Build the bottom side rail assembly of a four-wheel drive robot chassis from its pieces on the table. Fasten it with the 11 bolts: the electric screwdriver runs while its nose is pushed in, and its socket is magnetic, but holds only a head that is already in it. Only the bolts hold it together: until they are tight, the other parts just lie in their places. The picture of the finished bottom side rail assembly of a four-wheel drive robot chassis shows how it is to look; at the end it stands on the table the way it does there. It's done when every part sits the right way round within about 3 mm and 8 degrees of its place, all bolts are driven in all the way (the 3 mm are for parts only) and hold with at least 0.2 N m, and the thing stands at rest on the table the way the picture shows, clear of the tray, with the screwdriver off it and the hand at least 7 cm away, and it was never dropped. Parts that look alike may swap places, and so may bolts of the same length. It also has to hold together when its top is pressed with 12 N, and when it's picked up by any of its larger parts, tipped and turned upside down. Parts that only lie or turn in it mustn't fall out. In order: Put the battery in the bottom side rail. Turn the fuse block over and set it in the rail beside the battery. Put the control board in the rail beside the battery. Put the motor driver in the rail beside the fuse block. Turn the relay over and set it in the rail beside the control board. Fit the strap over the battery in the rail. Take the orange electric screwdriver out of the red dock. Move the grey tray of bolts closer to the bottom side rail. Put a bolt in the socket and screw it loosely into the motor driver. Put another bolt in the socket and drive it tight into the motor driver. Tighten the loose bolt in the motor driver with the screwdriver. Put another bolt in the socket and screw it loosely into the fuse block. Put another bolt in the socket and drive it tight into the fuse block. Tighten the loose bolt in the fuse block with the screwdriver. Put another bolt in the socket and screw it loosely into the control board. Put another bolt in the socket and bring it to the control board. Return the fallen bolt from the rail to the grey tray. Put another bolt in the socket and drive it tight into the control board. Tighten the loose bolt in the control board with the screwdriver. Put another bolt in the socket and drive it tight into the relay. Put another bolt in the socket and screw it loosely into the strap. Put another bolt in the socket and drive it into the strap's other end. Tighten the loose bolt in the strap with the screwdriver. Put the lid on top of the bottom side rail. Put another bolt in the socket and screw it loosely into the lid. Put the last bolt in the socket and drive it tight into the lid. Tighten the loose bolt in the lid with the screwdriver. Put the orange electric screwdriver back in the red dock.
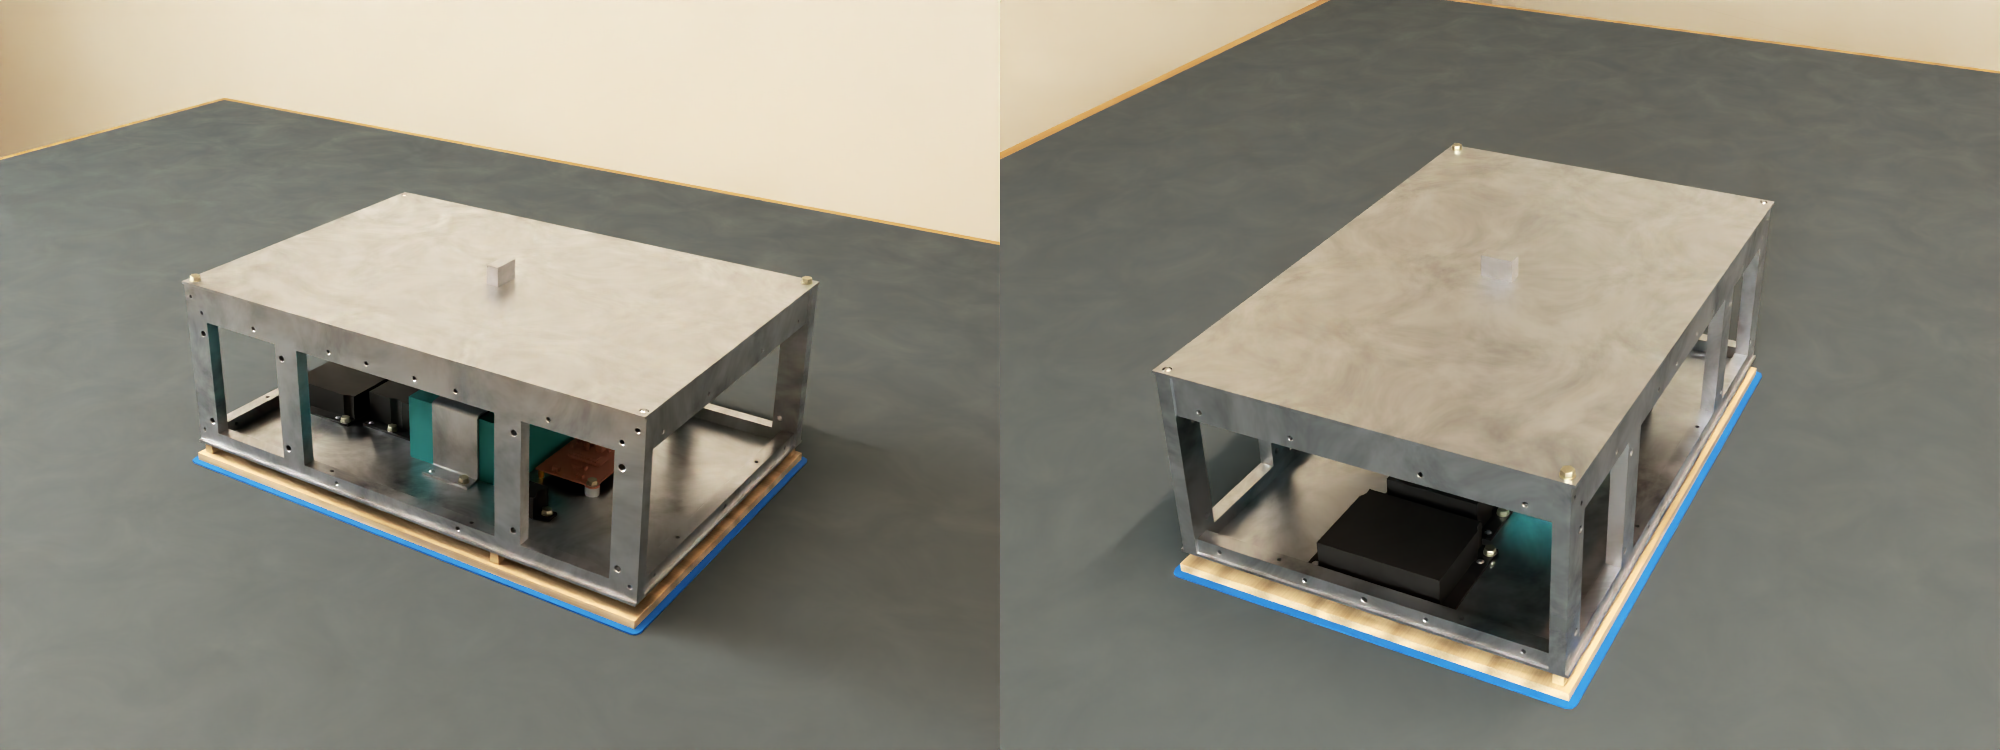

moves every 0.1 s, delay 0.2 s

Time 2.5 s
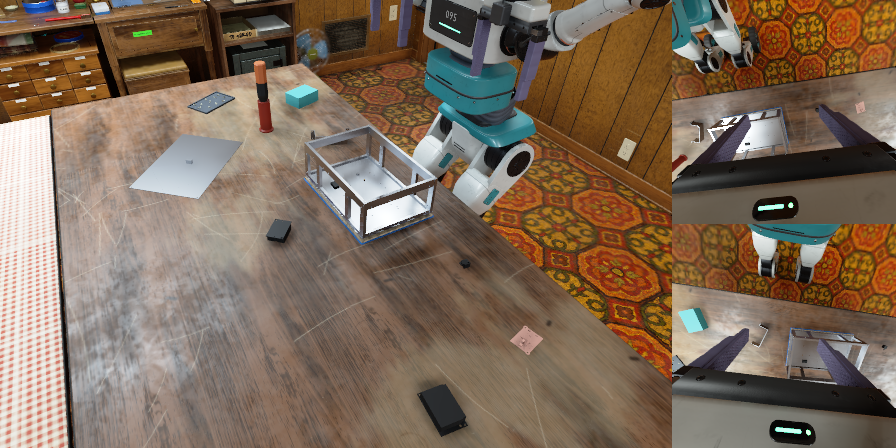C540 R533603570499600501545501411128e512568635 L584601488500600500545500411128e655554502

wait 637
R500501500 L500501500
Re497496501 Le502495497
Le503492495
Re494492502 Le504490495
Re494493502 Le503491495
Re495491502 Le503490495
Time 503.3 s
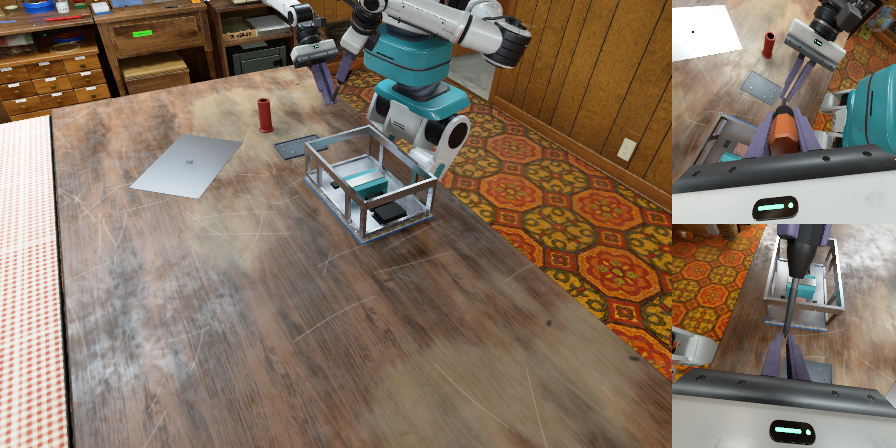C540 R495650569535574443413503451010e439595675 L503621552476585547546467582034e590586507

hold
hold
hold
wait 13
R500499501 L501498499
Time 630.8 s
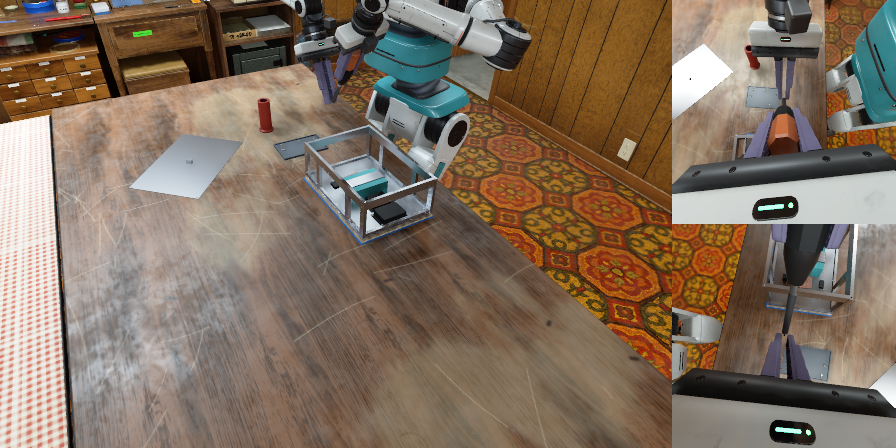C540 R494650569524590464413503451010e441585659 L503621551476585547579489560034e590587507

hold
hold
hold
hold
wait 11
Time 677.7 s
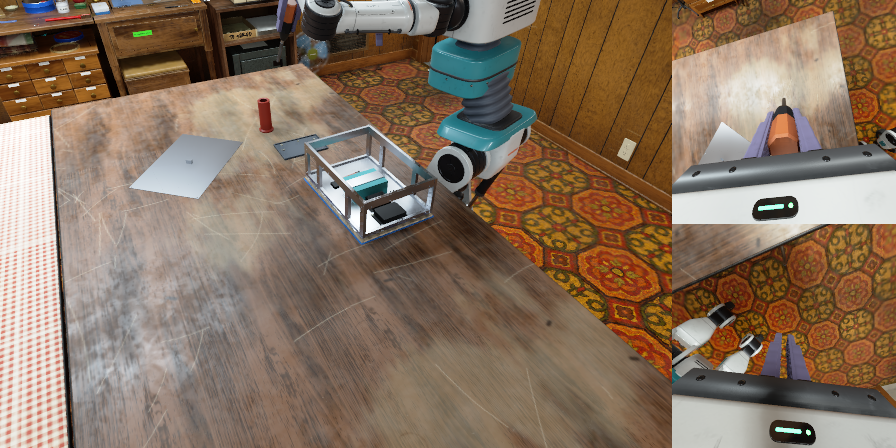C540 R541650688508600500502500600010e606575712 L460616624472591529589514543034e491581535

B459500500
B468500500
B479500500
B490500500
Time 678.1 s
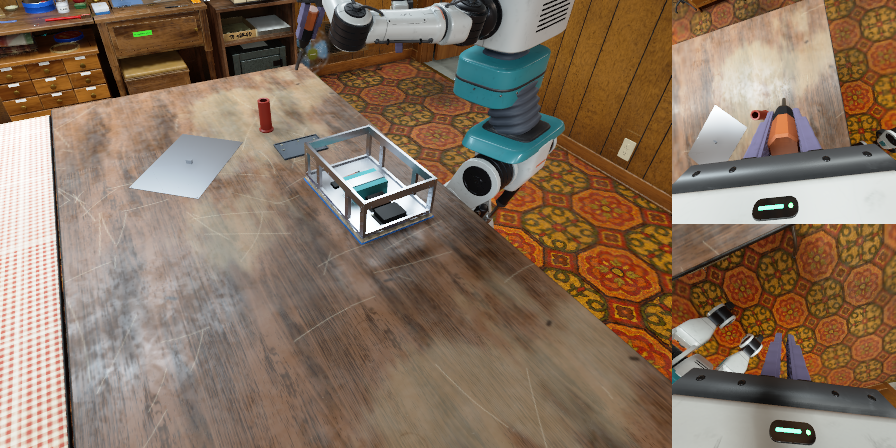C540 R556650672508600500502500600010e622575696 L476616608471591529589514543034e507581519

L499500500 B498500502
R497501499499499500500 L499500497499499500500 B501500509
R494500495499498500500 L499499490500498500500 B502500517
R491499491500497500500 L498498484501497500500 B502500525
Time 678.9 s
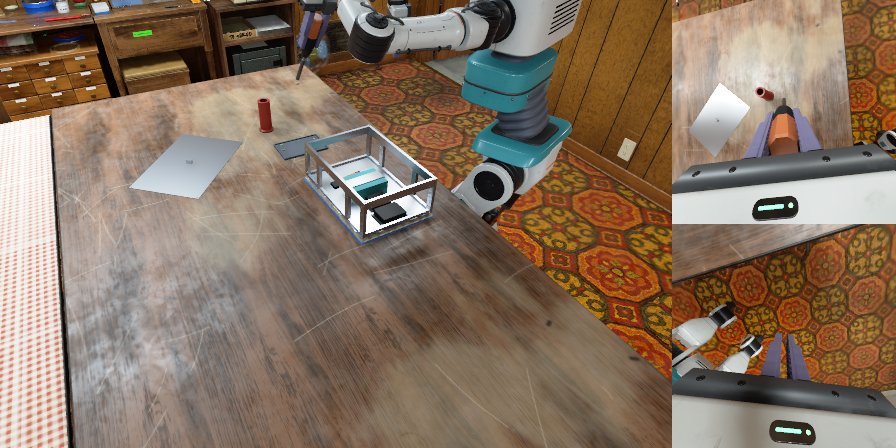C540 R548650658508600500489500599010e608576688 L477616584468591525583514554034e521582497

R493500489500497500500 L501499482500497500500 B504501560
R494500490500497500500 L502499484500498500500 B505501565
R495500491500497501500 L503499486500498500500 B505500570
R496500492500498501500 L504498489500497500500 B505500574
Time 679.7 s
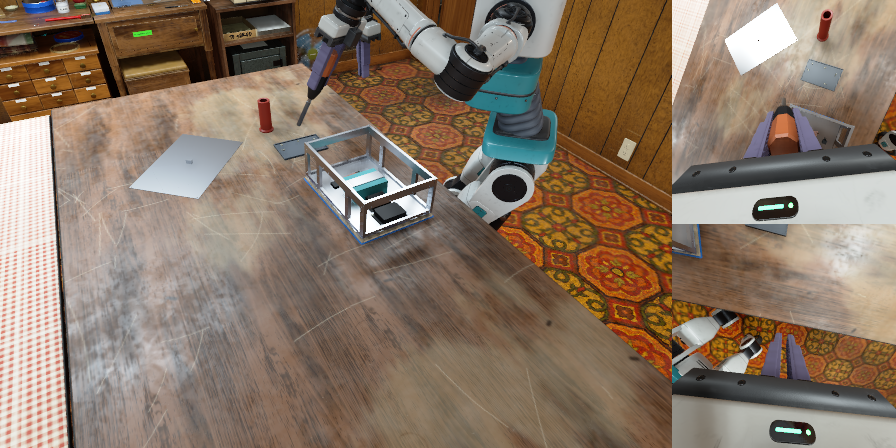C540 R519650615507600504447501585010e566576667 L487616517460591508551515585034e560584460

R500499497 L503498497 B506500583
R500500499 B506500582
L500499500 B505501580
R500500502 L499499501 B505501578
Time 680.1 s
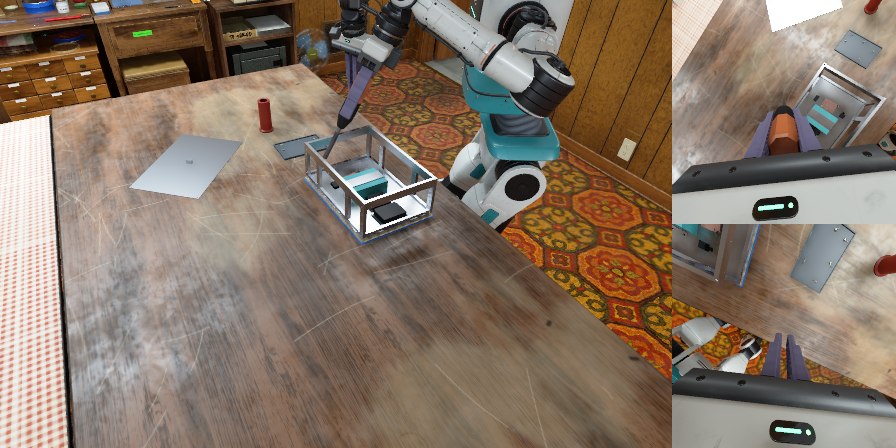C540 R511650581506600506424501565010e540577641 L509616478460591496524514596034e600584444

R500500503500501500500 L498499502 B505500575
R499500505 L496499504500501500500 B505500572
R499500507500501500500 L494499506 B505500567
R498499507500502500500 L492499506500502500500 B504500562
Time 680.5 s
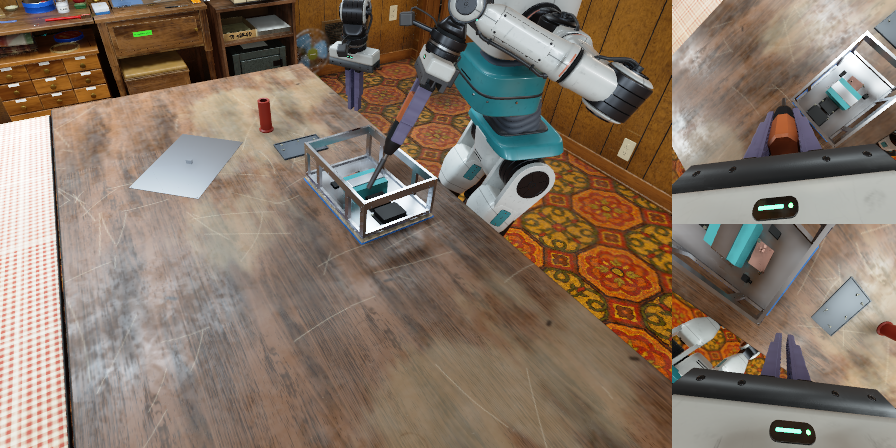C540 R512650554504600507411501547010e526577620 L533616454462591487501514599034e629584441

R497500508499502500500 L490498507500502500500 B504500556
R497500510499502500500 L489498507500503500500 B503500550
R497500511500503500500 L487498507499503500500 B503500543
R496500511500503500500 L486499507499503500500 B502500536
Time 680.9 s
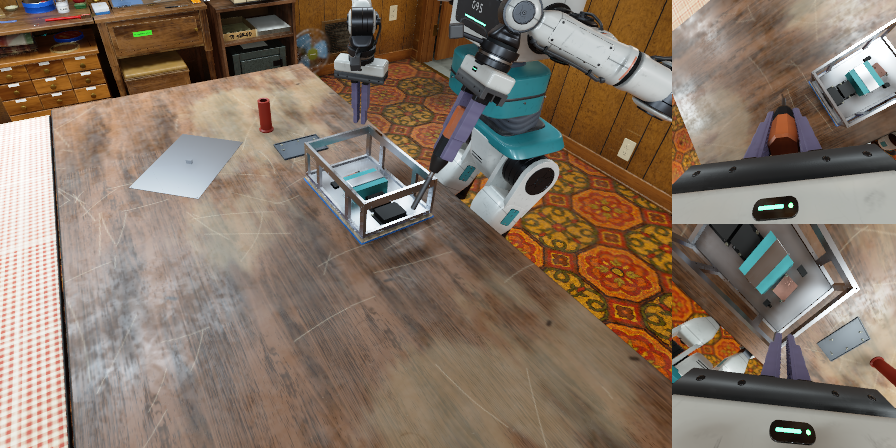C540 R515650538503600507406501533010e519576608 L550616442464592482487514598034e644584443

R495500512500503500500 L485499508500503500500 B502501528
R494500513500504500500 L484498508500503500500 B502500520
R494500513500504500500 L483498508500503501500 B501500512
R494500514500503500500 L481498510500504501500
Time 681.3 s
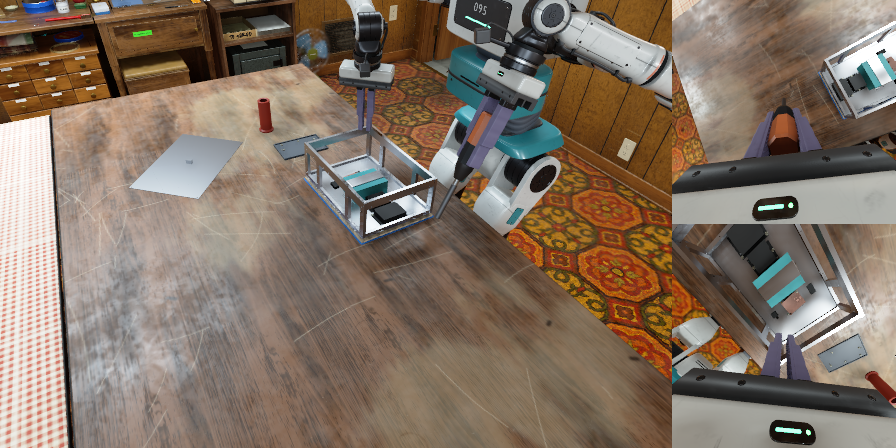C540 R517650530503600507404501527010e513576601 L559616436465592480481514597034e652583444

R494499513500503500500 L484498509500503500500e486494499
R496500510500503500500e498497509 L488499506500502500500
R498500506 L493498503
L498498502
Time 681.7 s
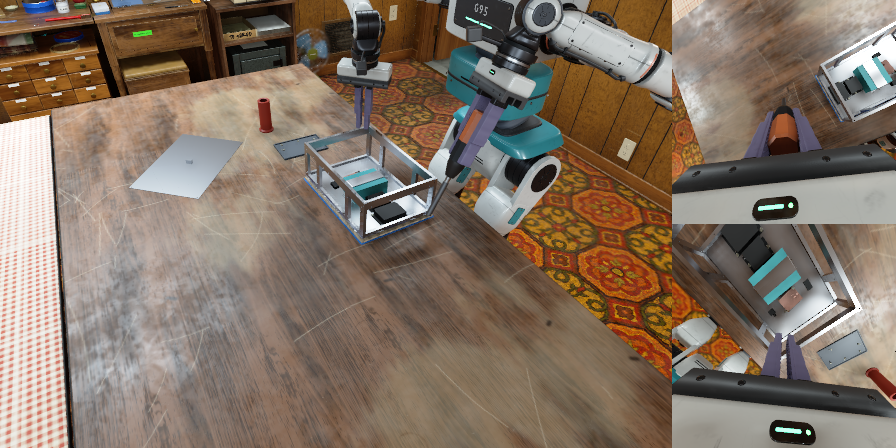C540 R515650534503600507405500530010e511576604 L555616439465592481484514598034e649581444

L500499501500501500500
hold
R500500501 L499499500
hold
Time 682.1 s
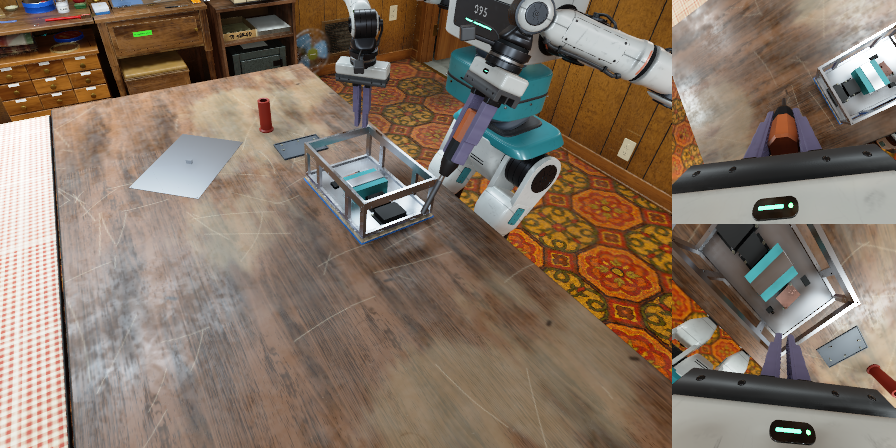C540 R515650535503600507405500531010e511575605 L553616440464591481485514598034e647580444

hold
hold
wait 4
R501500499500503500500
R501500497501508499504
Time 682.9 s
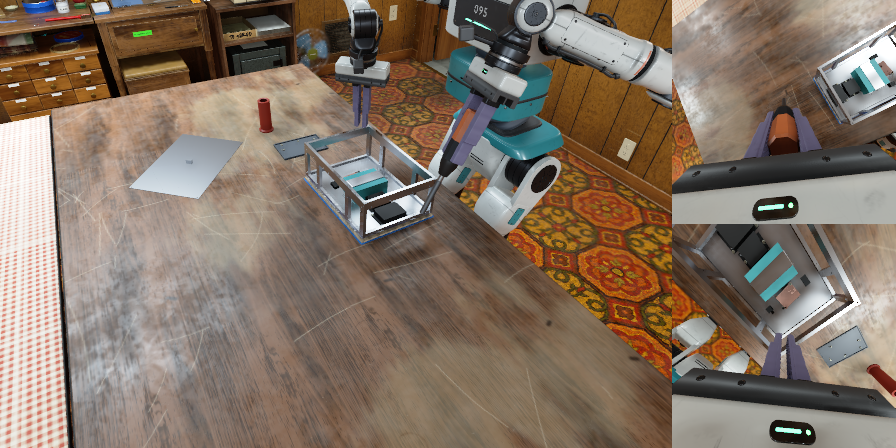C540 R515650535503600507405500531010e511575606 L552616440464592481485514598034e647580443

R501501495502515497500
R501502492502522496500
R502502490503527496500
R502501489505529496504
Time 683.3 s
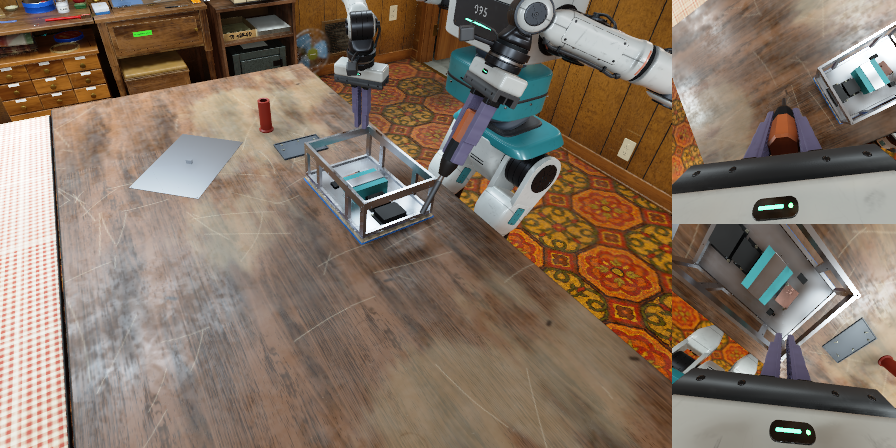C540 R515650533508599508414503551010e512576602 L552616440464592481485514598034e647580443

R503506490505528497497
R502513491505526497500
R501521494504518498500
R501528497502508499500
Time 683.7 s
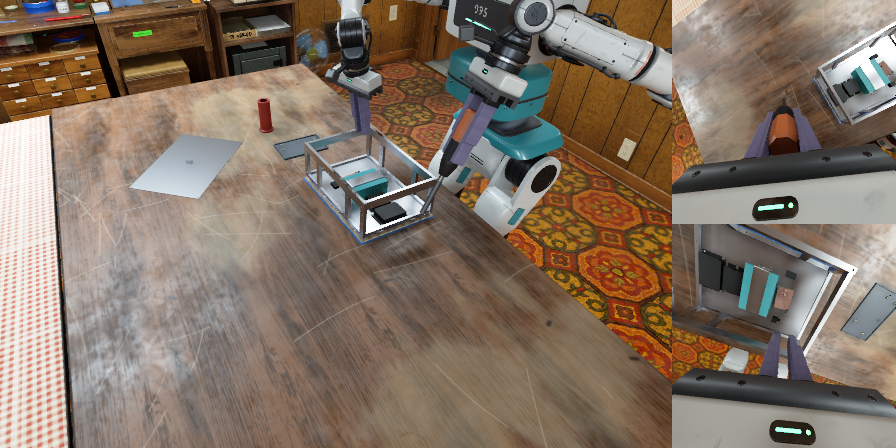C540 R516652529516598510439502579013e513578597 L552616440464592481485514598034e647580443

R501531499
R501531500
R500529500
R499527499
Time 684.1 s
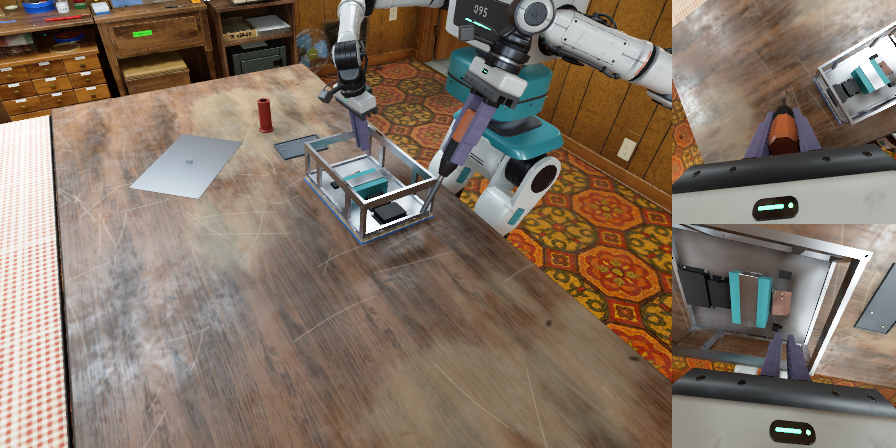C540 R517666528519598511449501586011e514586593 L552616440464592481485514598034e647580443

R499522499
R500515500
R500507500
hold
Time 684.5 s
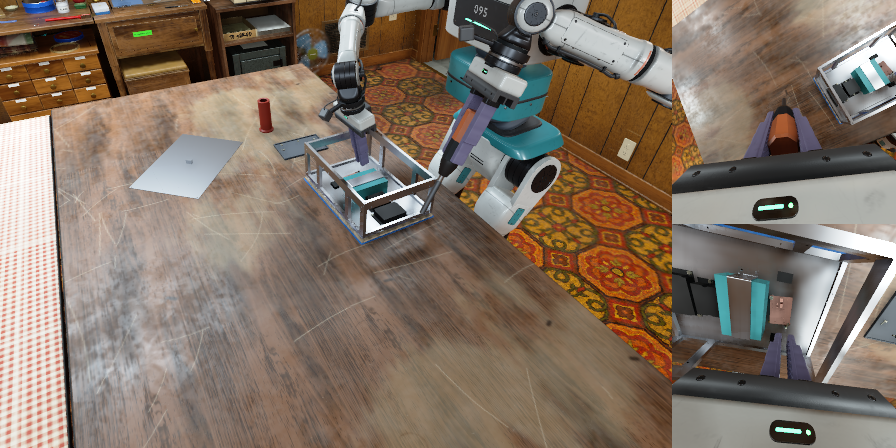C540 R516676528519598511449501586011e515592592 L552616440464592481485514598034e647580443

hold
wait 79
R500501501
R500505501
R499509502
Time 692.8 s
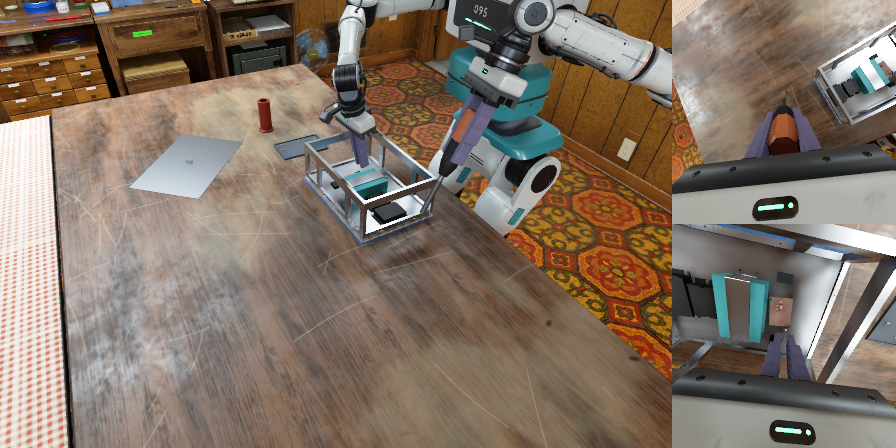C540 R516676528519598510449501586011e515592592 L552616440464592481485514598034e647580443

R499510501
R499509501
R500507501
R500505500
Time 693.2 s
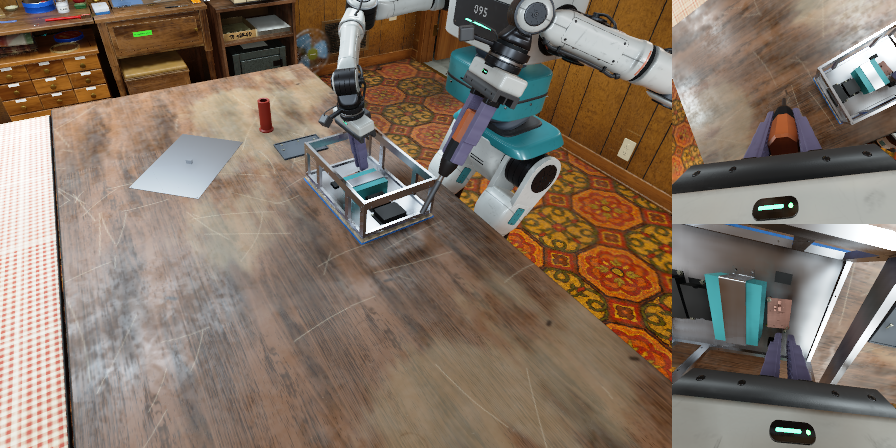C540 R516679528519598511449501586011e515594592 L552616440464592481485514598034e647580443

R500504500
R500504500
hold
hold
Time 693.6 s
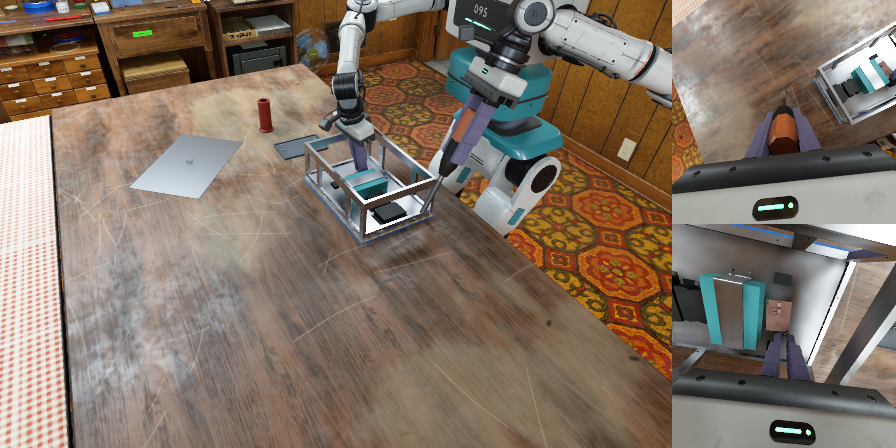C540 R516682528519598511448501586011e515595592 L552616440464592481485514598034e647580443

hold
hold
hold
hold
hold
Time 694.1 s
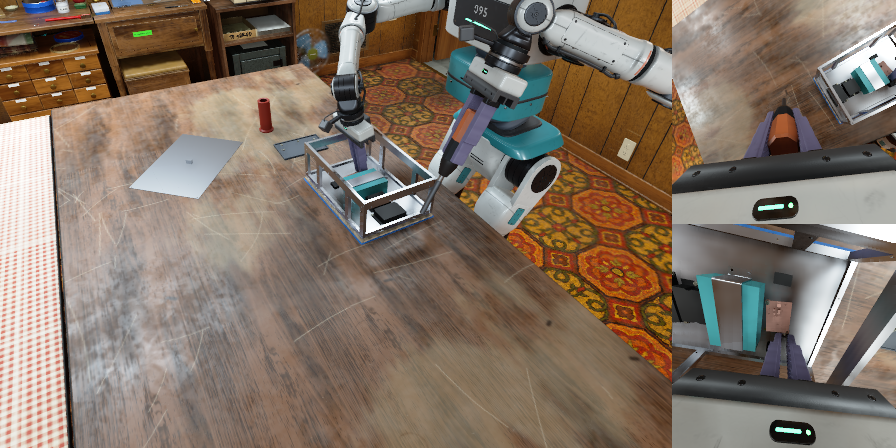C540 R516683528519598511448501586011e515595592 L552616440464592481485514598034e647580443

hold
R500500500500500500497
R500500500500500500507
hold
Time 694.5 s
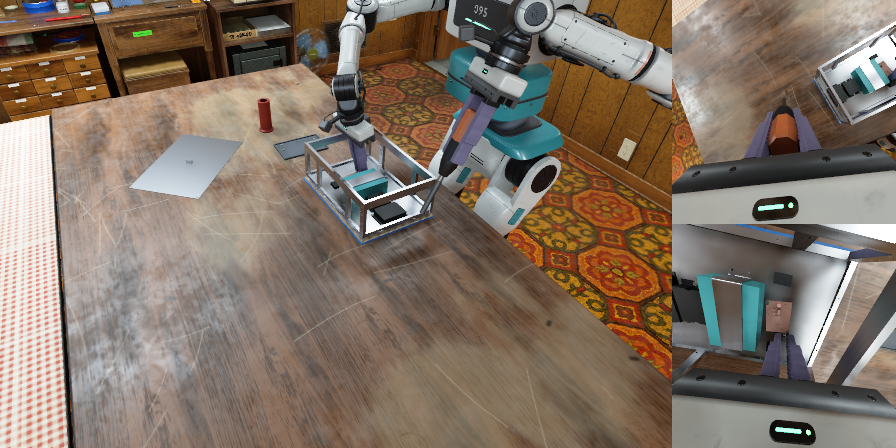C540 R516682528519598510448501586011e515595592 L552616440464592481485514598034e647580443

hold
R499500501500500501507
hold
hold
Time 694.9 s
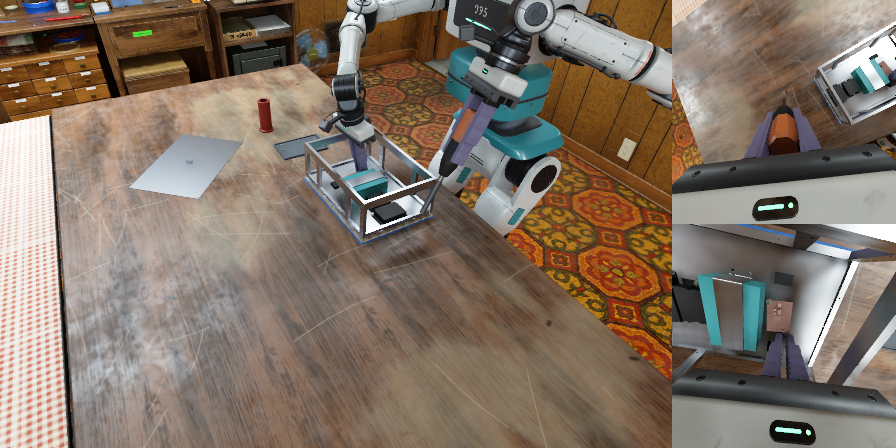C540 R516682528519598510448501586008e515596592 L552616440464592481485514598034e647580443

R498500501500501500507
hold
R498500500500500501507
hold
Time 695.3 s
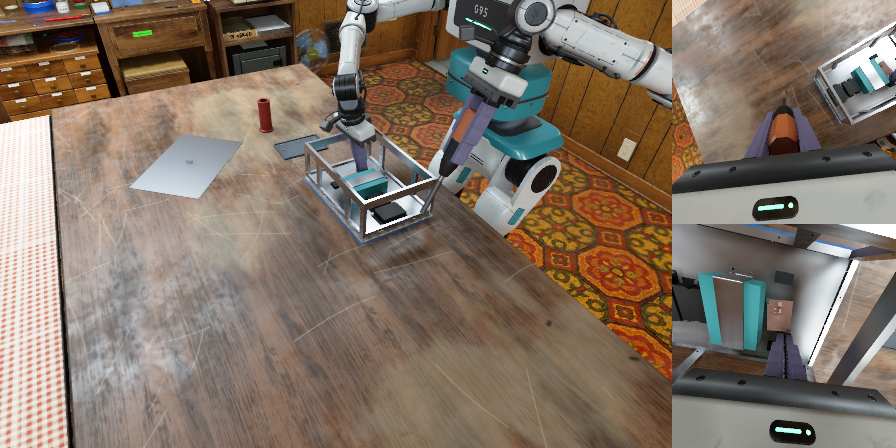C540 R517682528520597510449501586004e515596592 L552616440464592481485514598034e647580443

hold
R500500500500500500500
hold
hold
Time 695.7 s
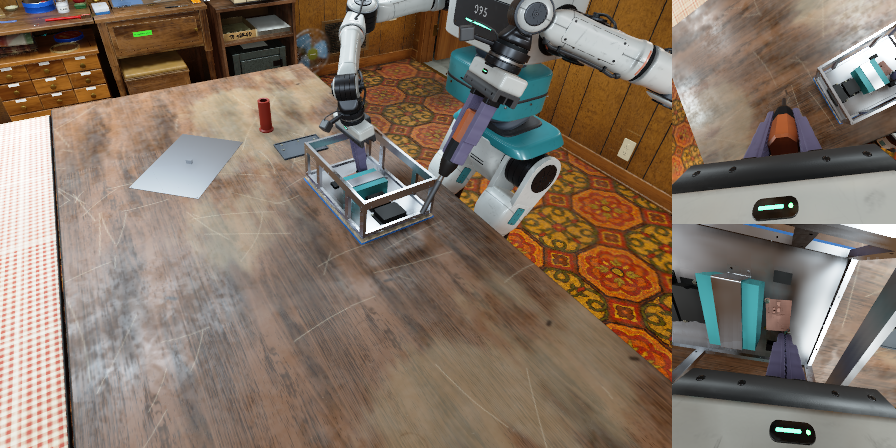C540 R516682529519598511449501586001e515595592 L552616440464592481485514598034e647580443

hold
hold
hold
hold
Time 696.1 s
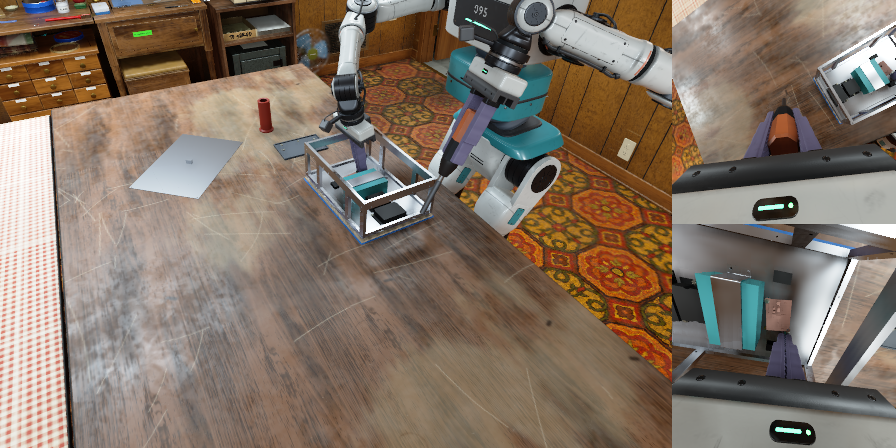C540 R516682529519597511449501586001e515595592 L552616440464592481485514598034e647580443

hold
hold
hold
hold
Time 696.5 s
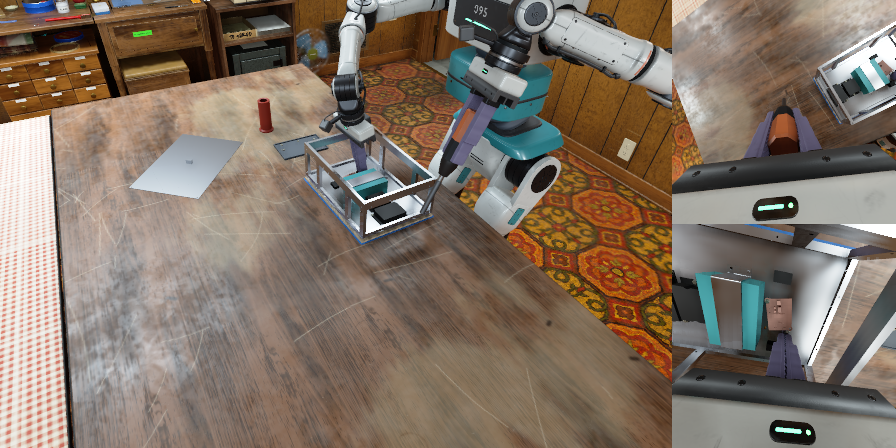C540 R516682528519598511449501586001e515595592 L552616440464592481485514598034e647580443

hold
hold
hold
hold
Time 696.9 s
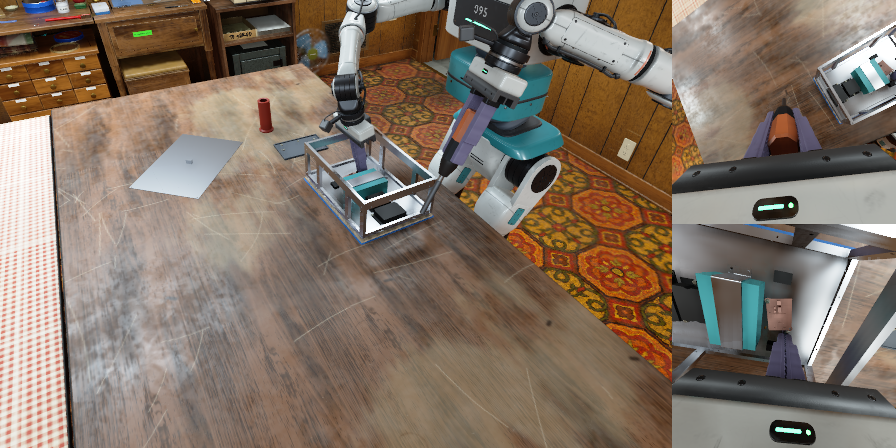C540 R516682528519598511449501586001e515595592 L552616440464592481485514598034e647580443

hold
hold
hold
hold
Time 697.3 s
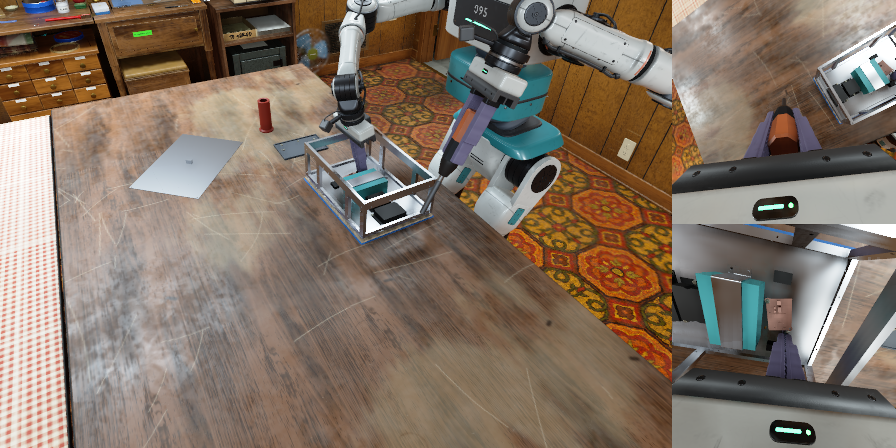C540 R516682528519598511449501586001e515595592 L552616440464592481485514598034e647580443

hold
hold
hold
hold
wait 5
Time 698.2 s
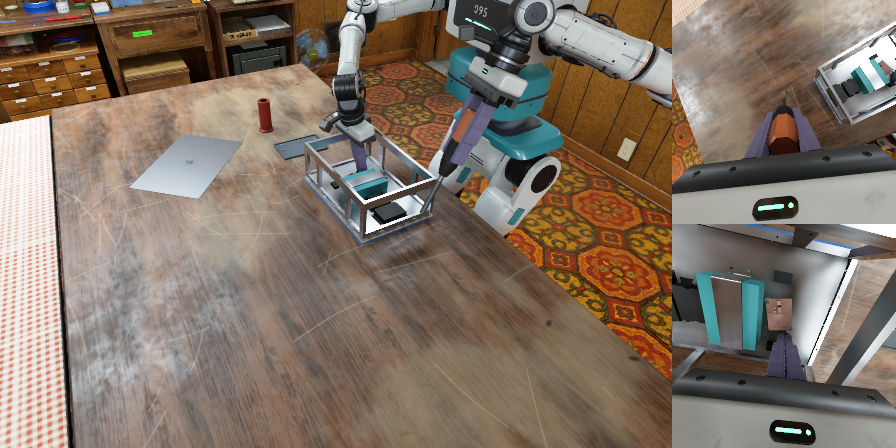C540 R516682528519598511449501586001e515595592 L552616440464592481485514598034e647580443

hold
hold
hold
hold
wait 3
